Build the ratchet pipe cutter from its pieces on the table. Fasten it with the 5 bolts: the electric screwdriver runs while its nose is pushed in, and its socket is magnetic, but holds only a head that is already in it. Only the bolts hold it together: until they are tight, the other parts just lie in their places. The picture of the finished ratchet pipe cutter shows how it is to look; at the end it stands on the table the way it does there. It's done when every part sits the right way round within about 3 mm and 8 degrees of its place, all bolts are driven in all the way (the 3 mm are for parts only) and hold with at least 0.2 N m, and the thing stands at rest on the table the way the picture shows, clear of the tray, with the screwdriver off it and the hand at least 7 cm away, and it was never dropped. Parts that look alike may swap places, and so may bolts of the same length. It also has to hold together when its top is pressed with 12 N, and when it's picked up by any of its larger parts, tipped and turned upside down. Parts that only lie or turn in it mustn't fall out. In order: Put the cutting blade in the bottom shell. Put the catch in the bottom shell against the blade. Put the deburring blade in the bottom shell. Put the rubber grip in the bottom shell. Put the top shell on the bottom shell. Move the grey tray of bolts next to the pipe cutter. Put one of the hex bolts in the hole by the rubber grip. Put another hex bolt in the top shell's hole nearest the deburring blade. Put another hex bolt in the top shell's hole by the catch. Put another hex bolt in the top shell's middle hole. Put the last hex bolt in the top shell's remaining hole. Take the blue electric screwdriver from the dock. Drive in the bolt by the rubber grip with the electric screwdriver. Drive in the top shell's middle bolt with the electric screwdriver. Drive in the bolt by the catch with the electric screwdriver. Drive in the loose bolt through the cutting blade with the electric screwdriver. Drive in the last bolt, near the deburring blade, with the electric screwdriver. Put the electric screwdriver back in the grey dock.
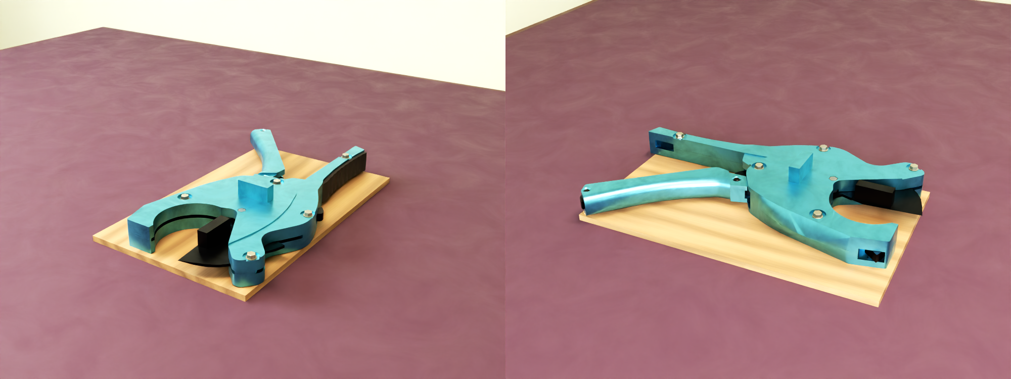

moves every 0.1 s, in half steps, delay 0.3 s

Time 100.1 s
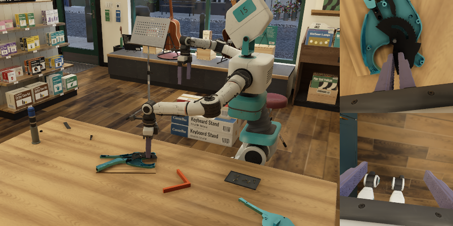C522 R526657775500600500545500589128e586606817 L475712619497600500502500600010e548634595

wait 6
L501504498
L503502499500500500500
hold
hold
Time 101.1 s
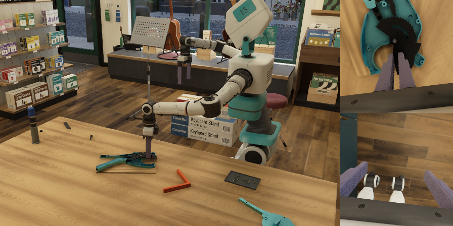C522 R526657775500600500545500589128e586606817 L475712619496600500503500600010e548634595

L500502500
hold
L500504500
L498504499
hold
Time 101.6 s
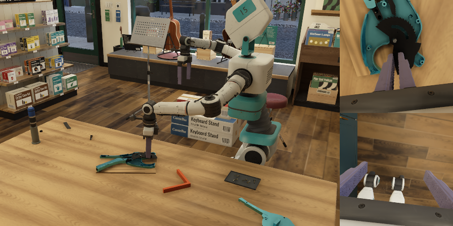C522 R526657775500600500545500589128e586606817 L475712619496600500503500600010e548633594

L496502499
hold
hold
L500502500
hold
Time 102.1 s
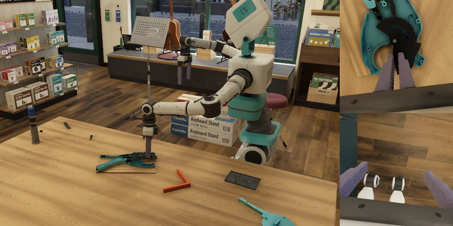C522 R526657775500600500545500589128e586606817 L475712619497600500503500600010e548634595

L502502501
hold
hold
hold
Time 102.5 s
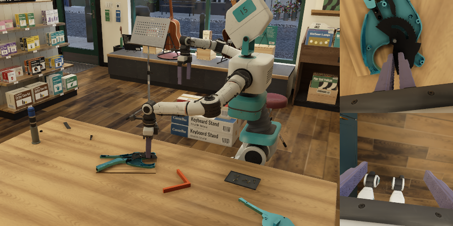C522 R526657775500600500545500589128e586606817 L475712619496600500503500600010e548633594

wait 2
R500498500
R500490500 L500492500
R500480500e500480500 L500482500e499484502
R500480500 L498476499
R502490501
L500498500
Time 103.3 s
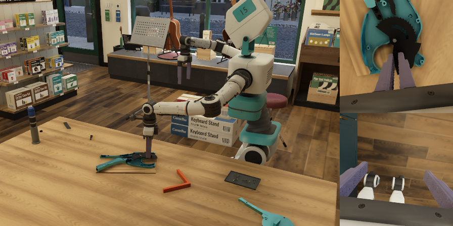C522 R526656775500600500545500589128e586606817 L475711619497600500503500600010e548633594

hold
hold
hold
hold
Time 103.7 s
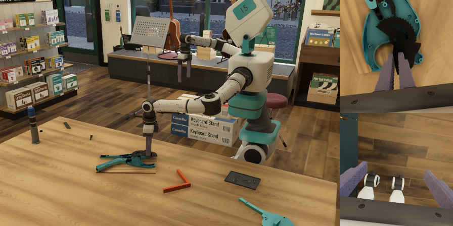C522 R526654775500600500545500589128e586603817 L475709619497600500503500600010e548631594

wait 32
L499498502501500498500
L499496502499498497500
L500496500
L500498500500500500500
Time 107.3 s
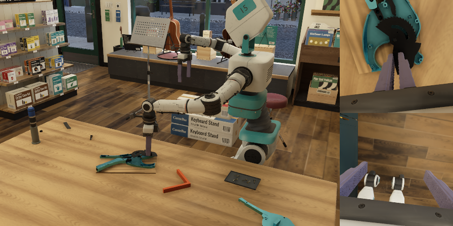C522 R526654775500600500545500589128e586603817 L475709619497600500503500600010e548631594

hold
hold
hold
hold
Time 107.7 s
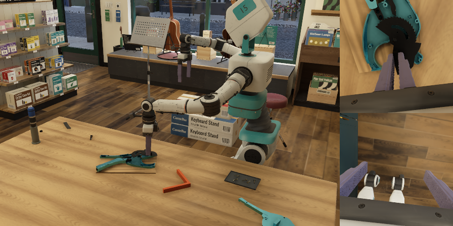C522 R526654775500600500545500589128e586603817 L475708619498600499502501600010e547632595

hold
R500502500 L500500500
R500506500 L500506500
R500512500 L500512500e500514500
R500518500 L500516500
R500516500e500520500 L500514500e500518500
R500512500 L500510500
R500510500 L502510501
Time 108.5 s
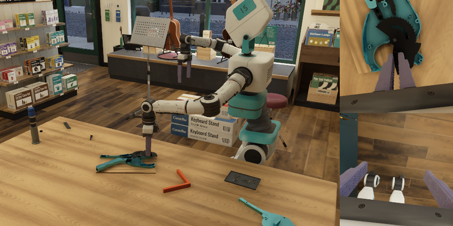C522 R526655775500600500545500589128e586604817 L475710619498600500502500600010e547633595

R500496500 L500498500
hold
hold
hold
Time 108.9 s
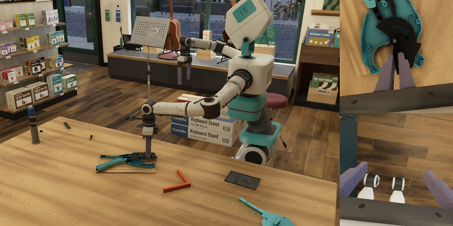C522 R526658775500600500545500589128e586607817 L475712619497600499502501600010e548635595

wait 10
L500500500
L502502501
hold
hold
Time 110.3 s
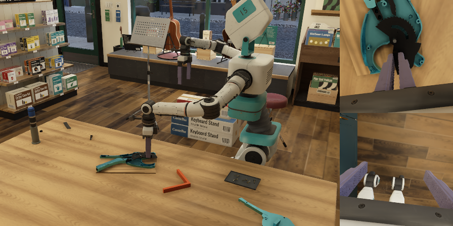C522 R526657775500600500545500589128e586607817 L475712619498600500502500600010e547636595

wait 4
L500502500
L498502499
L497502501
hold
hold
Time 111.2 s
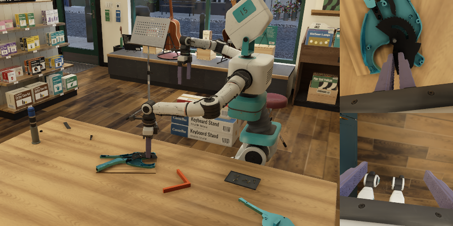C522 R526657775500600500545500589128e586607817 L475712619497600500502500600010e547635595

L500502500
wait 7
L502502501500500500500
hold
hold
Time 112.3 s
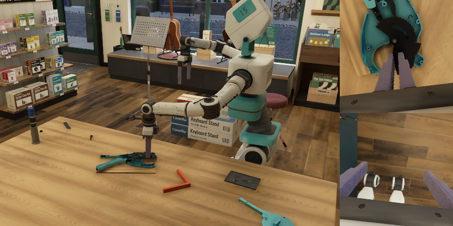C522 R526657775500600500545500589128e586607817 L475712619497600500502501600010e547636595

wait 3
L499502497
hold
hold
L497502497
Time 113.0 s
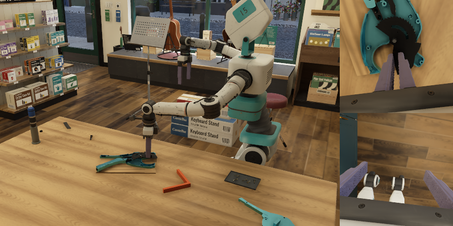C522 R526657775500600500545500589128e586607817 L475712619497600499502501600010e548635595

hold
L498502499
hold
L500502500
hold
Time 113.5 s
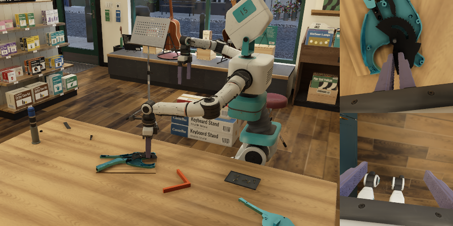C522 R526657775500600500545500589128e586607817 L475712619498600500502500600010e547636595

hold
hold
hold
hold
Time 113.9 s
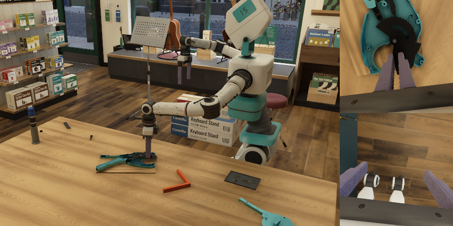C522 R526657775500600500545500589128e586607817 L475712619497600500502501600010e547635595

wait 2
L502502501
L502502501500500500500
L504502499
hold
L500500500
hold
L498500499
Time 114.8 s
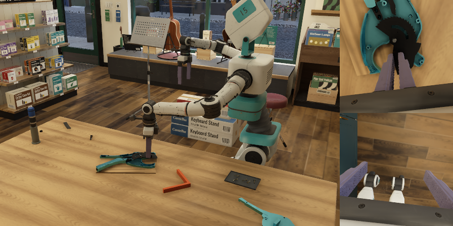C522 R526657775500600500545500589128e586607817 L475712619497600500502501600010e548635595

hold
L497500501
L496500501
hold
hold
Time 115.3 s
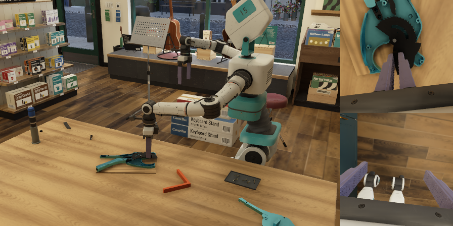C522 R526657775500600500545500589128e586607817 L475712619497600500502501600010e548635595

L497502501
L499502502
hold
L502502501
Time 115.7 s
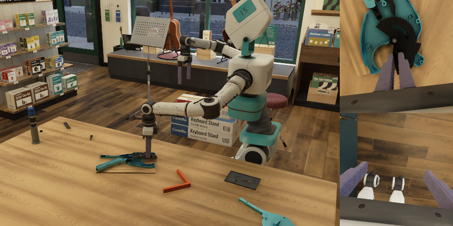C522 R526657775500600500545500589128e586607817 L475712619498600499502501600010e547636595

L500500500
R500500500
hold
hold
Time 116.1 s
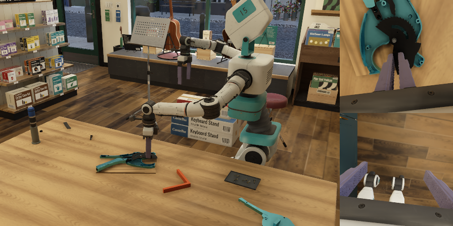C522 R526657775500600500545500589128e586607817 L475712619497600499502501600010e547635595

hold
L500498500
R500492500 L500490500
R500480500e500478500 L500478500e501476498
R500474500 L500472500
R500482500 L500480500e500478500
hold
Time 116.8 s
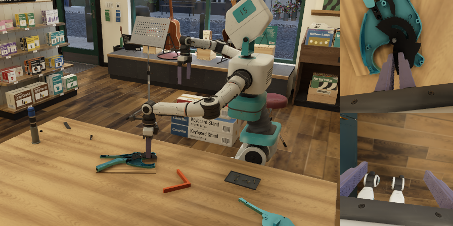C522 R526657775500600500545500589128e586606817 L475712619497600499502501600010e547635595

hold
hold
hold
hold
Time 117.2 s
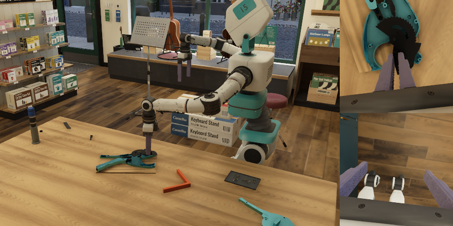C522 R526653775500600500545500589128e586602817 L475707619497600499502501600010e547631595

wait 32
L500500500
L500502500
hold
hold
hold
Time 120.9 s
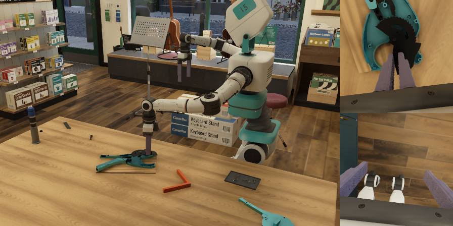C522 R526653775500600500545500589128e586602817 L475708619497600499502501600010e547631595

hold
hold
hold
hold
L500500500
L501502498
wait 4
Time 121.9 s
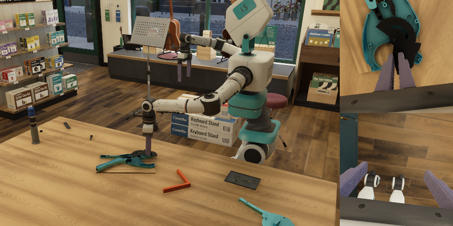C522 R526653775500600500545500589128e586602817 L475708619497600499502501600010e547631595

hold
hold
hold
hold
L498498499
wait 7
R502502501 L500502500
R502508501 L500508500
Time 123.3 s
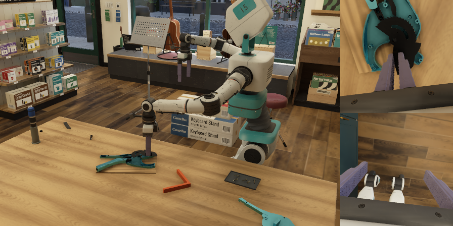C522 R526653775500600500545500589128e586602817 L475708619497600499502501600010e547631595

R500514500 L500514500e500514500
R500516500 L500516500
R500516500 L500514500e500518500
R500512500 L500510500
R500508500 L500510500
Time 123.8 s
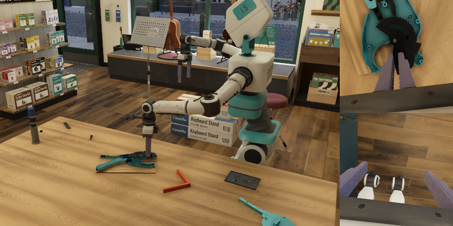C522 R526655775500600500545500589128e586604817 L475711619497600500502501600010e547632595

hold
R498500499 L498500499500500500500
hold
hold
hold
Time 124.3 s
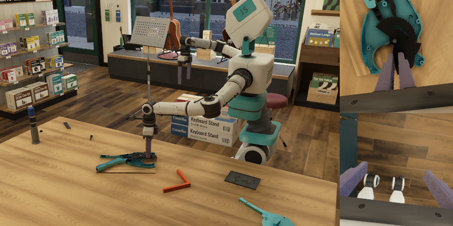C522 R526657775500600500545500589128e586606817 L475712619496600499502501600010e548634595

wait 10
L500502500
hold
hold
hold
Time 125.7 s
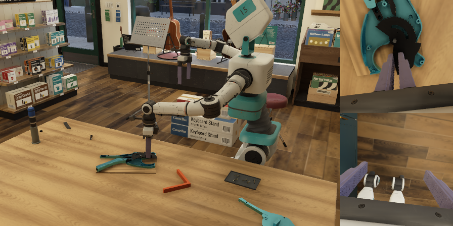C522 R526657775500600500545500589128e586606817 L475712619497600499502501600010e548634595

hold
hold
hold
L497502501
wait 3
L498504499
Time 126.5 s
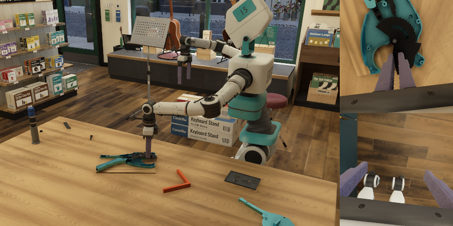C522 R526657775500600500545500589128e586606817 L475712619497600499502501600010e548634595

L498502499
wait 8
L500502500
hold
L502502501
hold
L500504500
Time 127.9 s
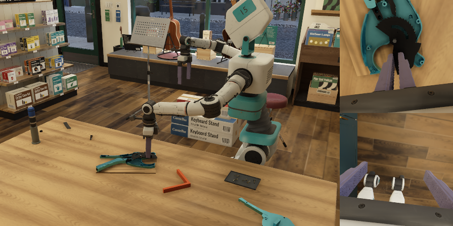C522 R526657775500600500545500589128e586606817 L475712619496600499502501600010e548634595

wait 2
L497502501
hold
L498502499
L496504499
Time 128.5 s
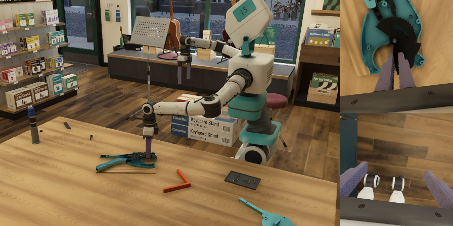C522 R526657775500600500545500589128e586606817 L475712619496600499502501600010e548634595

hold
L498504499
hold
L501502498
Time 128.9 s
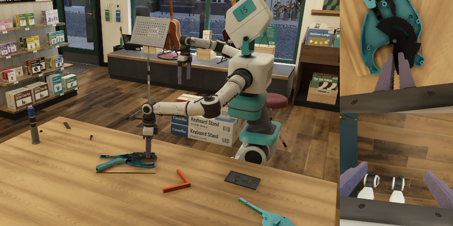C522 R526657775500600500545500589128e586606817 L475712619497600499502501600010e548634595

hold
hold
hold
hold
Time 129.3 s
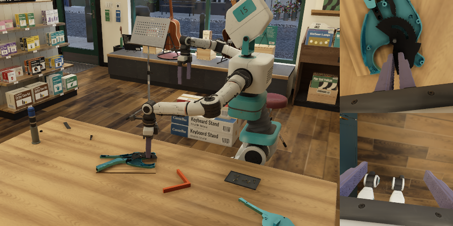C522 R526657775500600500545500589128e586606817 L475712619496600500502501600010e548634595

hold
hold
hold
L502502501500500500500
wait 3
L500502500
L498502499
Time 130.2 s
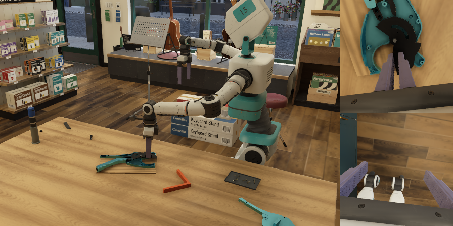C522 R526657775500600500545500589128e586606817 L475712619496600500502501600010e548633594

hold
L497502501
L496502501
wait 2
L497502501
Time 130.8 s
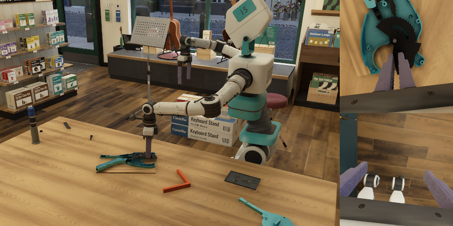C522 R526657775500600500545500589128e586606817 L475712619496600500502501600010e548634595

L500502500
hold
hold
hold
hold
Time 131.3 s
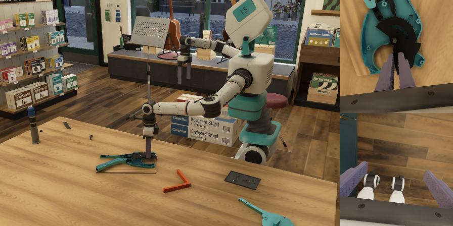C522 R526657775500600500545500589128e586606817 L475712619496600499502501600010e548634595

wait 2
R500498500 L499498502
R500488500 L499488502
R500478500e500478500 L500478500e500478500
R500480500 L500476500
hold
R500502500 L500500500
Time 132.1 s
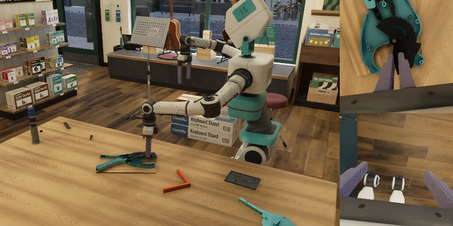C522 R526655775500600500545500589128e586605817 L475710619496600500502500600010e548634595

hold
hold
hold
hold
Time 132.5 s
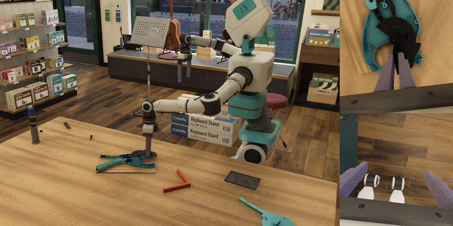C522 R526654775500600500545500589128e586603817 L475708619496600500502500600010e548631595

L500500500
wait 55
L502498501501500498500
hold
L499498502501500498500
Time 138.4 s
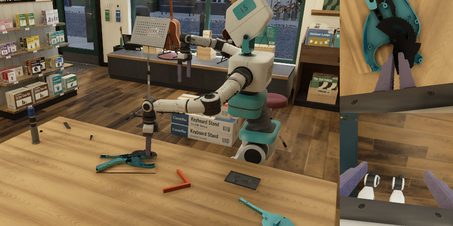C522 R526653775500600500545500589128e586603817 L475708619496600500502500600010e548631595

hold
L500498500
hold
hold
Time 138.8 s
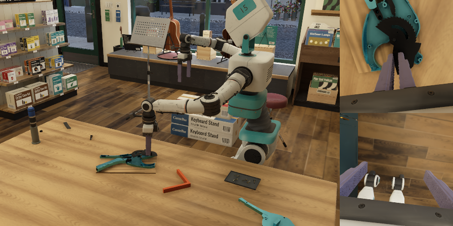C522 R526653775500600500545500589128e586603817 L475708619498600500502500600010e547632595

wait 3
L500500500
R502504501 L500504500
R500510500 L500508500
R500514500e500514500 L500512500e497518501
R500514500 L500514500
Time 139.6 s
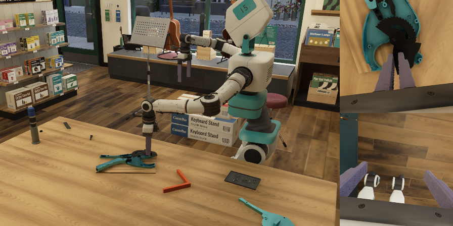C522 R526653775500600500545500589128e586603817 L475708619498600500502500600010e547632595

R500508500 L500510500
R500502500
hold
hold
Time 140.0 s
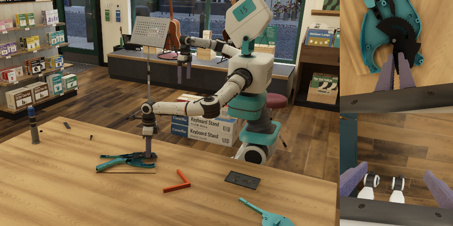C522 R526656775500600500545500589128e586605817 L475711619498600500502500600010e547635595

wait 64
L502498501
hold
hold
hold
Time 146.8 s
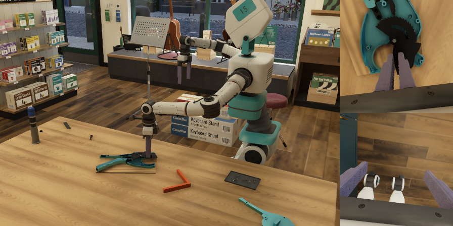C522 R526656775500600500545500589128e586605817 L475711619498600500502500600010e547635595

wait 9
L498498499
hold
hold
hold
hold
hold
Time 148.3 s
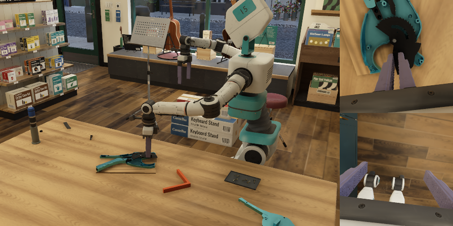C522 R526656775500600500545500589128e586605817 L475711619498600500502500600010e547634595

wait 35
L499500502
L499502502
hold
L500502500
hold
L500502500
L501502503
hold
